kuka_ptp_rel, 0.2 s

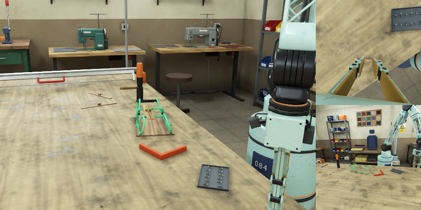R joints -26 26 134 1 20 93, 505 233 74, -2 0 -100, -93 -38 2, 33. Torso joints 9. Base. Camera 1216 564 547, -64 -71 -30, -74 67 1

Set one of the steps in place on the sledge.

PTP_REL {A1 -0.12, A2 1.07, A3 0.43, A4 0.12, A5 -1.51, A6 -0.50}
